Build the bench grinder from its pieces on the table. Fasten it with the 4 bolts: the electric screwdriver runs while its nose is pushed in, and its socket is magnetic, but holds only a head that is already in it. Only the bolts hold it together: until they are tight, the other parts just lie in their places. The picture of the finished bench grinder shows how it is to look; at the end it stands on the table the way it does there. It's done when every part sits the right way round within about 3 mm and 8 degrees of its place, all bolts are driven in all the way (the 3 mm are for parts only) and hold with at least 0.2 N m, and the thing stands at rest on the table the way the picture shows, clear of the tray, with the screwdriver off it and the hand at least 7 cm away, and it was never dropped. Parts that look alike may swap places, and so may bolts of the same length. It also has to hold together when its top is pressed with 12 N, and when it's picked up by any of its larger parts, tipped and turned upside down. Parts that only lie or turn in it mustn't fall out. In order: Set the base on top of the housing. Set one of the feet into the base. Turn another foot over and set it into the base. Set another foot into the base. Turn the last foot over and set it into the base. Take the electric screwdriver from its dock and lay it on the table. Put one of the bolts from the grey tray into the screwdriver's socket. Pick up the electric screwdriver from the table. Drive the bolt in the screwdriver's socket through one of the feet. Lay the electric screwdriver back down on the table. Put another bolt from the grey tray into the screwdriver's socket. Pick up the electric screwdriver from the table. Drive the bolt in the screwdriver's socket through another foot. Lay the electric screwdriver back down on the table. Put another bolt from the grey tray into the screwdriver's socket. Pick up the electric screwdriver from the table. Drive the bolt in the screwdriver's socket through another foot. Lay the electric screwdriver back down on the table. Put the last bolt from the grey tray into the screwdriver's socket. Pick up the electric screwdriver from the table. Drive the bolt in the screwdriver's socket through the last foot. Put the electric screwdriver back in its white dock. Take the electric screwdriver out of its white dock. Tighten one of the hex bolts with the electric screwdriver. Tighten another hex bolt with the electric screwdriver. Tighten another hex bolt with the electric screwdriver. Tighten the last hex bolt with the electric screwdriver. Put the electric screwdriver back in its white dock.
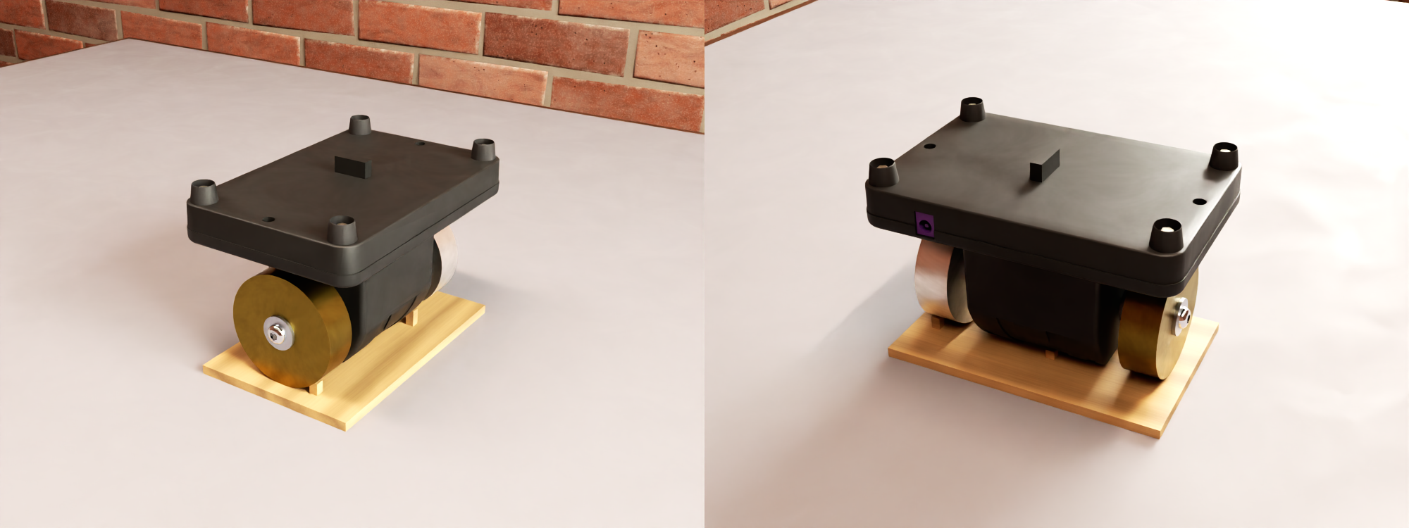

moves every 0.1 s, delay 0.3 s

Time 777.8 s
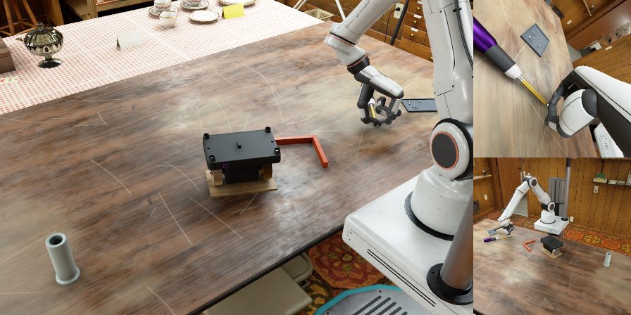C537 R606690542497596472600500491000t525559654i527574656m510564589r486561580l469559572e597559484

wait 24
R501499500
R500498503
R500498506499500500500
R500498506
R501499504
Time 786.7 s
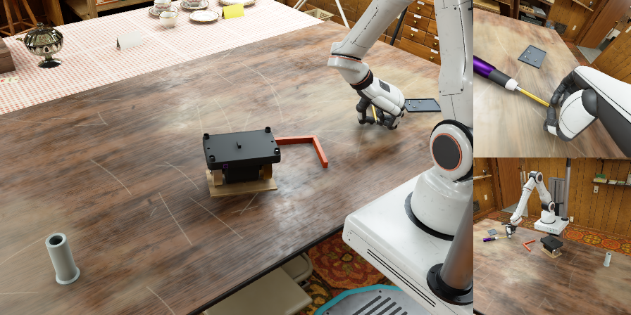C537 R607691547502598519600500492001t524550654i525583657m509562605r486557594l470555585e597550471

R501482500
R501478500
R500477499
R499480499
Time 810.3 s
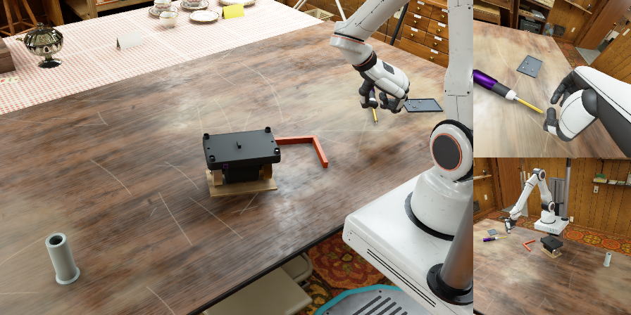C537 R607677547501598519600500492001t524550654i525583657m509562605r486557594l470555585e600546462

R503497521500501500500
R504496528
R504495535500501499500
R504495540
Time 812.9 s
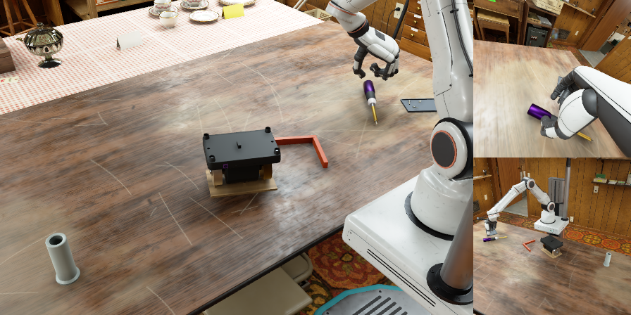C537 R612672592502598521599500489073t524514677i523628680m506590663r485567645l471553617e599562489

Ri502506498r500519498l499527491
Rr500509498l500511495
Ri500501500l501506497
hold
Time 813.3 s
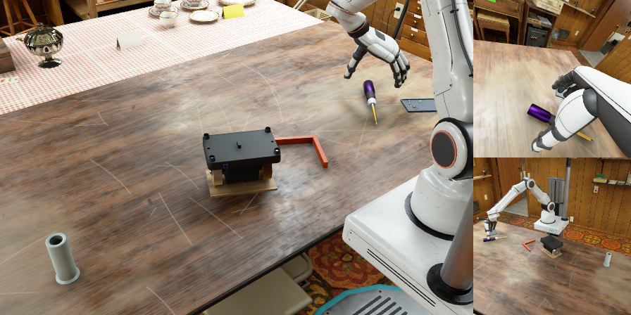C537 R612672592502598521599500489136t521486675i529647677m506648678r482644674l459639650e599562489

hold
hold
hold
hold
hold
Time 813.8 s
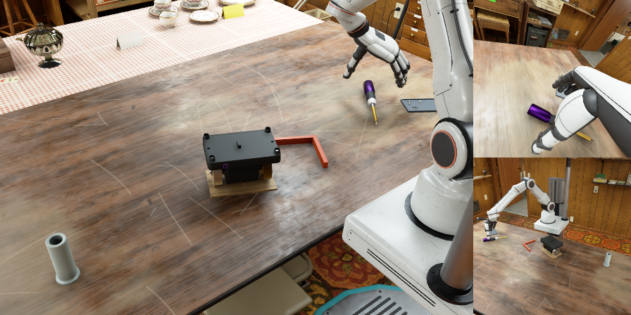C537 R612672592502598521599500489136t521484675i530649677m506649678r482650672l460647646e599562489

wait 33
Rt500504501i500496501m500499500r500499500
R500501499t500511501i500491501m500493500r500493500l500496503
R500503499t500515501i500487501m500488500r500488500l501491505
R500506498t500513500i500488500m500487500r500488500
R500509498t500512500i500489500m500487500r500488500
R500511499t500513500i500489500m500487500r500488500l500494503
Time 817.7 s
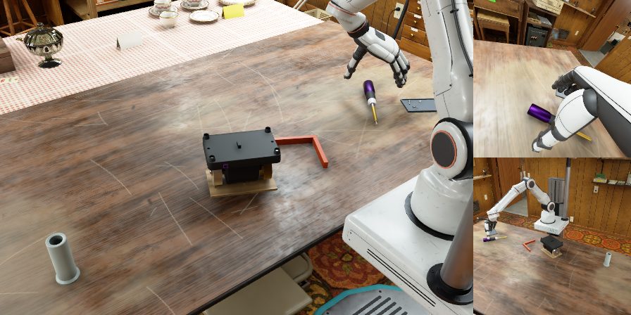C537 R612673592502598521599500489128t521493676i530641678m506644678r482645673l460644647e599562489

R501511499t500514500i500489500m500488500r500488500l500492503
R501511499t500513500i500489500m500488500r500488500l500492503
R500510499t500510500i500489500m500488500r500488500l500493503
R500509499t500507500i500490500m500489500r500488500l500490502
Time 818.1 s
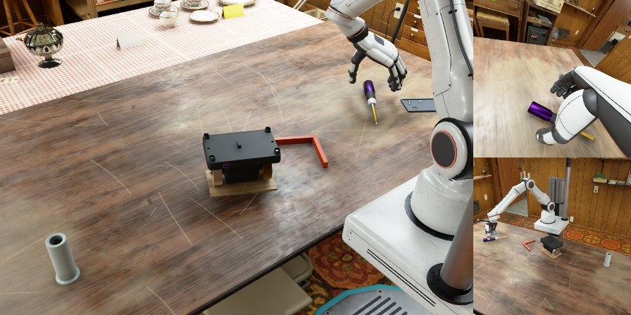C537 R612676592502598521599500489099t521508676i530627678m506628678r482630672l461637651e598563490

R500509499t501507500i500496500m500499500r500494500l500486501
R501508498t501520497i500490499m500496499r500496500l500488500
R501507498t502533493i500483497m500492498
R500506499i500484497m500489498
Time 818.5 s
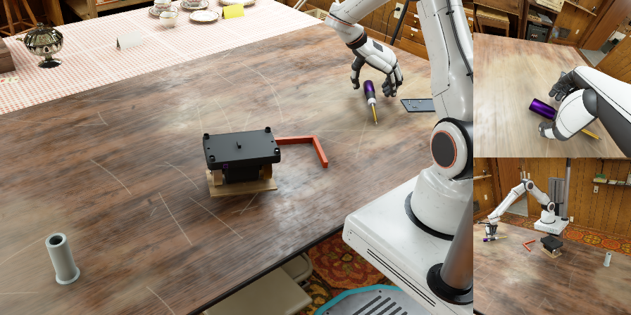C537 R612681592502598521599500489069t521522676i530612678m506613678r483614672l461625655e598565492

R500504500t499481503i500507501m500501501
R502504499t498470505i500513502m500505502
Rt498472504i500512502
R500499499t500493501i500503501
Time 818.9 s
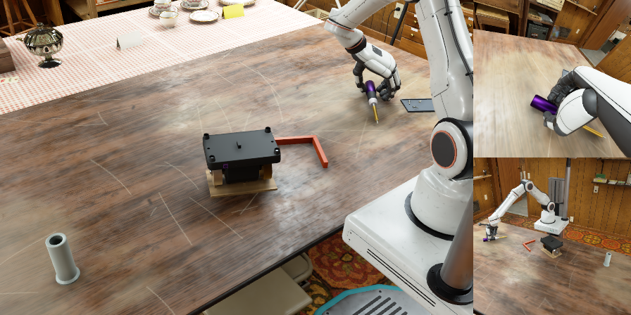C537 R612684592502598521599500490031t523548672i530598676m506603676r483610673l461613655e597567493

Rt500503500i500499500
Rt500509499i500494499m500495500r500495500l500496500
Ri500494499
Rt500505500i500495500m500495500r500495500l500496500
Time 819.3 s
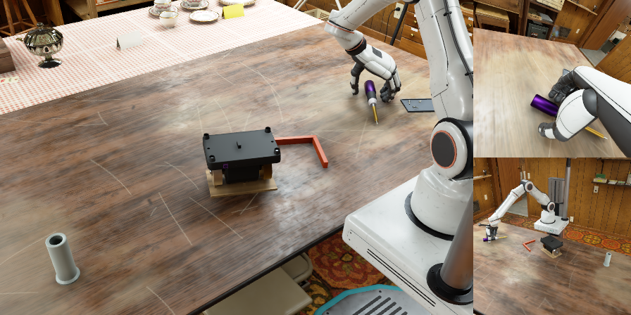C537 R612686592502598521599500489069t521519677i530611678m506609678r483610673l461613655e598567493

Rt500503500i500496500m500495500r500495500l500496500
Rt500503500i500496500m500495500r500495500l500496500
Rt500504500i500496500m500495500r500495500l500496500
Ri500496500m500495500r500495500l500495500
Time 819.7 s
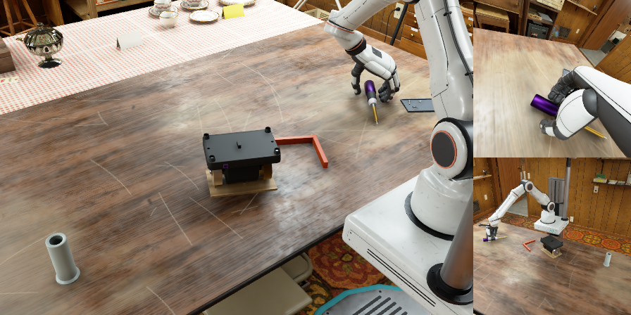C537 R612686592502598521599500489054t521528676i530603678m506603678r483605673l461609655e597567493

Rt500504500i500496500m500495500r500495500l500495500
Rt500504500i500496500m500495500r500495500l500495500
Rt500504500i500496500m500495500r500495500l501495500
Rt500504500i500496500m500495500r500495500l501495500
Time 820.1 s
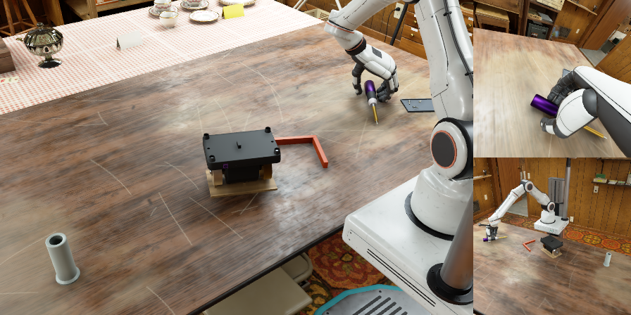C537 R612686592502598521599500489044t521532676i530598678m506597678r483598673l460602655e597567493

Rt500504500i500496500m500495500r500495500l500495500
Rt500504500i500496500m500501500r500495500l500495500
Rt500504500i500501500r500495500l500495500
Rt500507499i500497499m500497499r500499500l500495500
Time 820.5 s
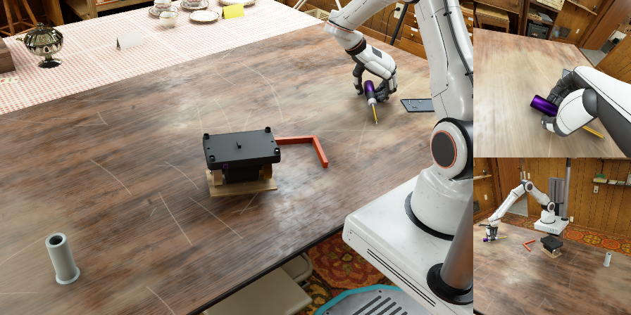C537 R612686592502598521599500489034t521537676i530593678m506591678r483591673l461596655e598567493

Rt501519495i500490497m500492498r500497499
Rt503531490i499483495m500489497r500494498
Rt503533488i499482494m500490496
Rt503533488i499480494m501488496l500499500
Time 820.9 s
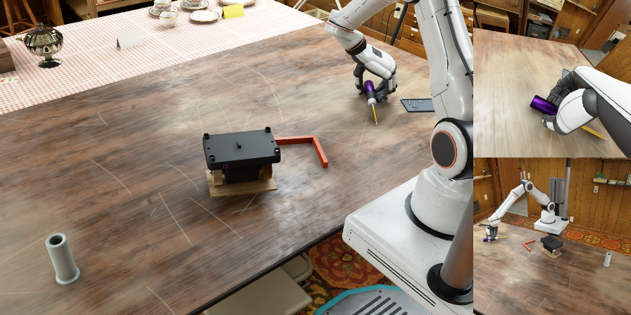C537 R612686592502598521599500490030t521540677i530592678m506591678r482589673l461589655e597567493

Rr501494498
hold
hold
R500497500t501532489
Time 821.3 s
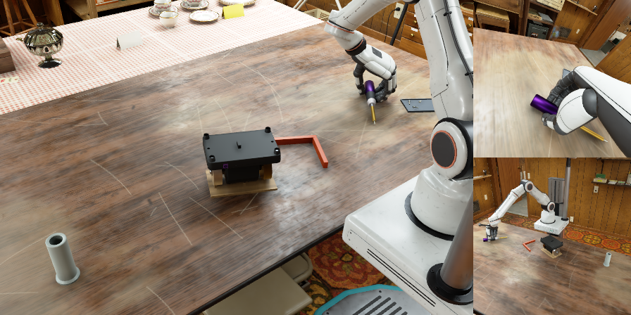C537 R612686592502598521599500490027t522542676i529592678m506590678r482588673l461588655e597567493

R500494500
R500490499
R501489499
R501491499
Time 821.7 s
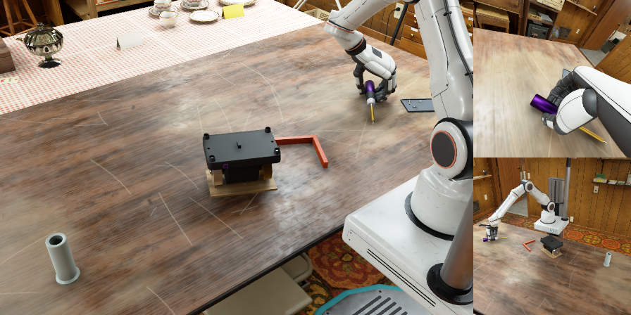C537 R612685592502598521599500489027t523542676i529592678m506589678r483587673l461588655e597567493

Rt500533489
hold
Rt500533488
hold
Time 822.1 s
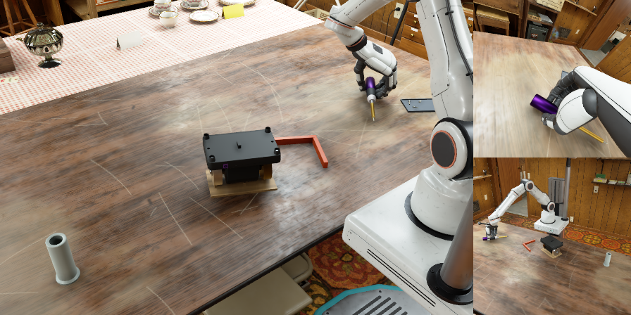C537 R612682592502598521599500489027t523542676i529592678m506589678r483587673l461588655e598565492

R500498499
Rt500533488
hold
Rt499533488
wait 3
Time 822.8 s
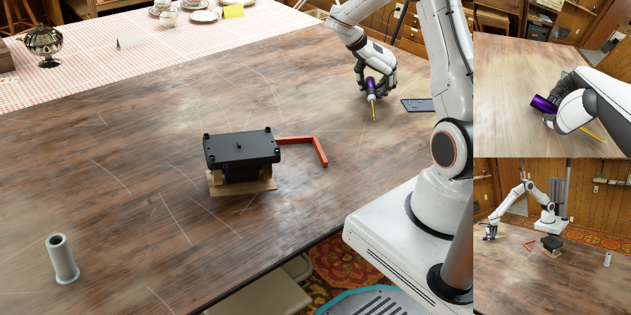C537 R612682592502598521599500489027t523542676i529591678m506589678r483587673l461588655e598565492

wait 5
Rt499533488
hold
hold
hold
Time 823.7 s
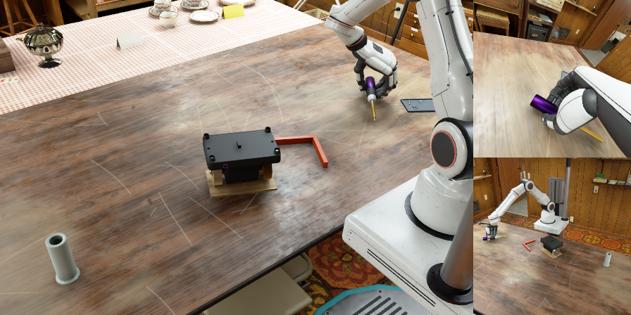C537 R612682592502598521599500489027t522542676i529591678m506589678r483587673l461588655e598565492

hold
hold
Rt498533488
hold
hold
Ri500481494
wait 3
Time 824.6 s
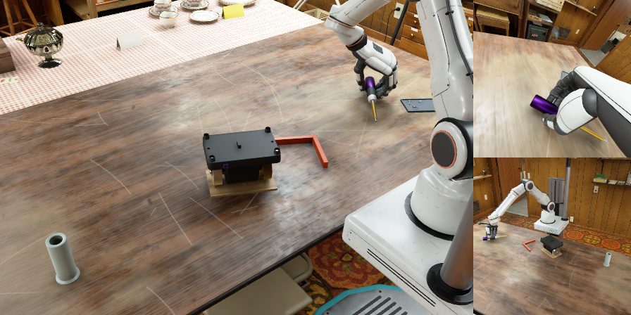C537 R612682592502598521599500489027t522541676i529591678m506589678r482587673l461588655e598565492

hold
Rm500488495
hold
hold
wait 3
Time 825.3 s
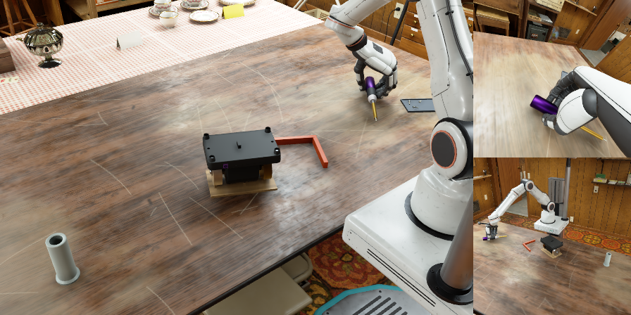C537 R612682592502598521599500489027t521541676i530591678m505589678r482588673l461588655e598565492

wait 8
Rm501488495
hold
hold
hold
hold
hold
hold
Rt499533489
hold
hold
R500494499
R499489499
R497483497498500501500
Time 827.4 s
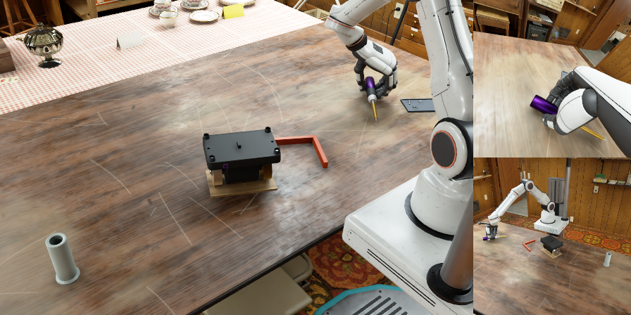C537 R612682592502598521599500489027t521541676i530590678m505589678r482588673l461588655e598565492

R494479494497499503500
R489476490495497505500
R484475486493495507500i499482494
R479479482491494510500
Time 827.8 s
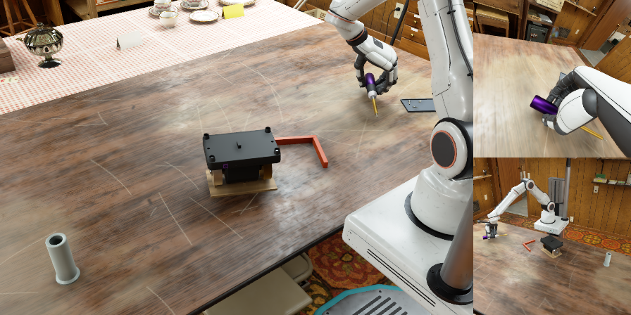C537 R611677591501598519599501490027t521541676i530590678m505589678r482588673l461588655e598564491

R476481479490493512500
R475482478490492513500
R476483479490491514500
R476484480491490514500
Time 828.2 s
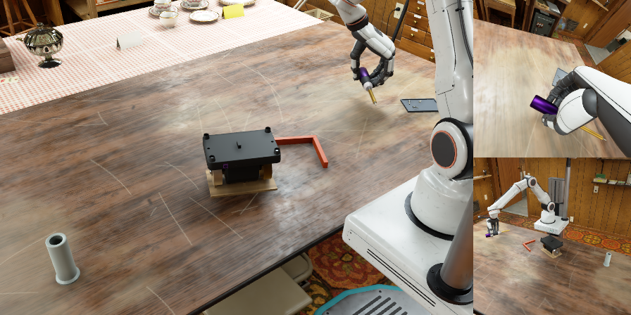C537 R601667583485599506599515498027t521541676i530590678m505589678r482588673l461588655e600557483

R475484480491490514500
R475485479492490515500
R476486480492490515500
R477486481493490514500t500533488
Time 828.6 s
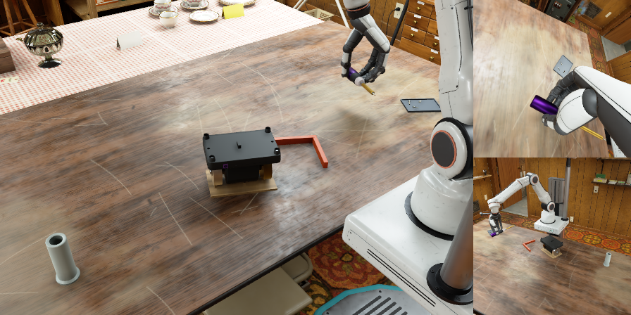C537 R588660574466594490593535508027t521541676i530590678m505589678r482588673l461588655e602553477

R477486482494490514500
R477487481494490515500
R477487481495489516500
R478487481495489515500
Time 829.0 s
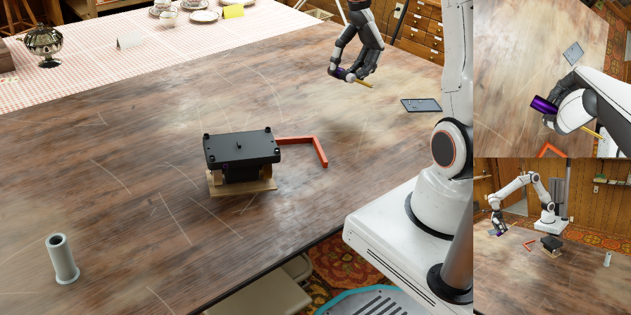C537 R576654565450583475582555517027t521541676i530590678m505589678r482588673l461588655e603551474

R478488482496490515500
R478488482496490515500
R479488482497490515500t501533489
R478489482497490515500
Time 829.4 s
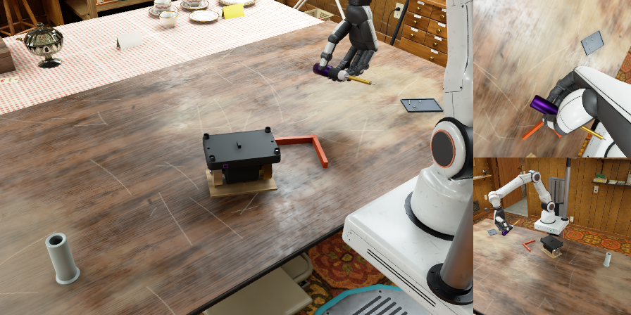C537 R567649557439570462566571525027t521541676i530590678m505589678r482588673l461588655e605550472

R478489482498490515500
R478489482498490516500
R479488482498490516500r501493498
R479489483499491515500
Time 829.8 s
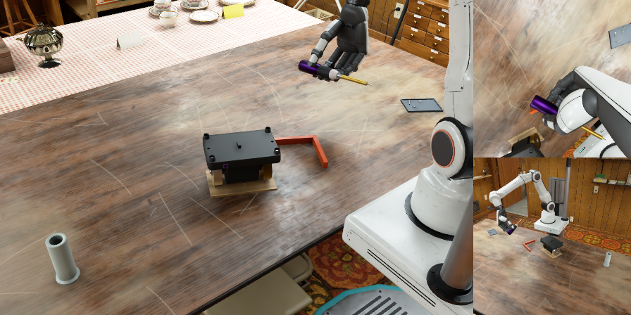C537 R554643548432551448541586531027t521541676i530590678m505589678r482588673l461588655e605549470

R478490483499491516500
R478489482500491516500
R478489482500492516500
R477489482500492516500
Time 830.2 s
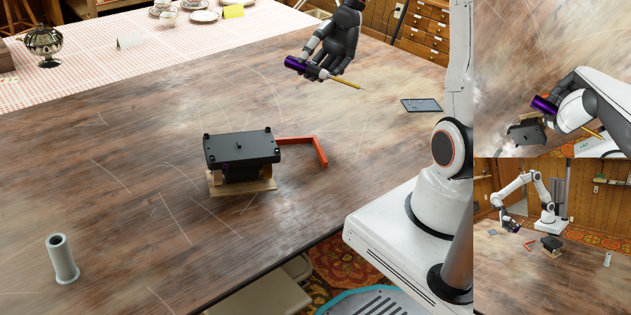C537 R545638541431536438517592535027t521541676i530590678m505589678r483588673l461588655e606549470

R477489483500492516500r500493497
R477489482501492516500
R477490482502493516500
R477489482502494517500r501494498
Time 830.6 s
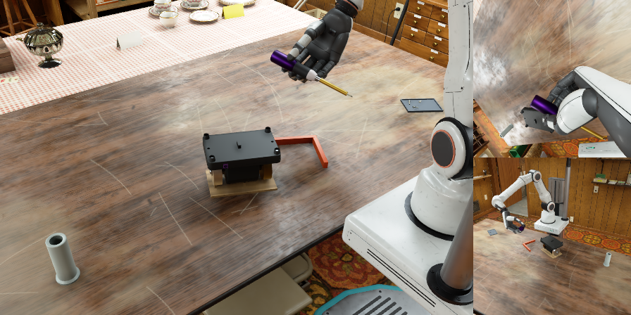C537 R534632532433518428486592536027t521541676i530590678m505589678r483588673l461588655e604549471

R476488481502494517500
R476488481502494516500
R477489481502494516500
R477488481503495517500
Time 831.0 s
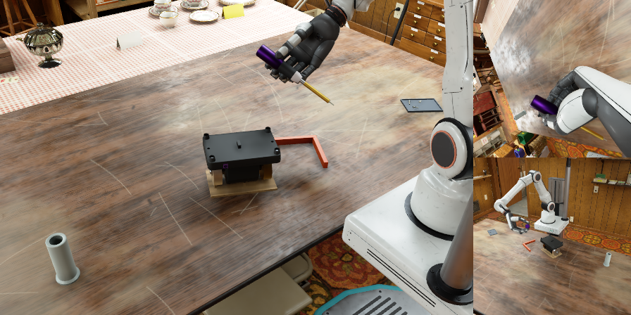C537 R525627525438507422462585537027t521541676i530590678m505589678r483587673l461588655e603549471

R476488481503496517500t502533489
R476488480503496517500
R476488480504497517500
R475487479505497517500
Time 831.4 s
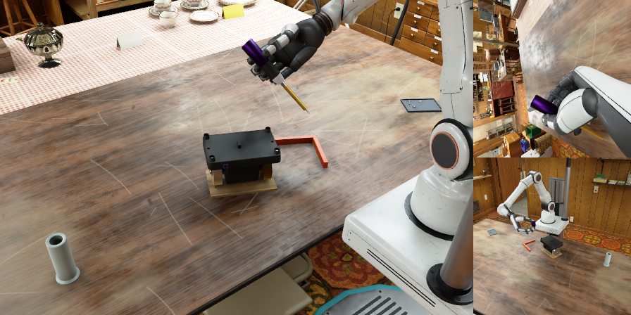C537 R513621516446495416436568537027t521541676i530590678m505589678r483587673l461588655e599551472

R476487480505498516500
R475487480505499517500
R475487480505499517500
R475486480505499517500
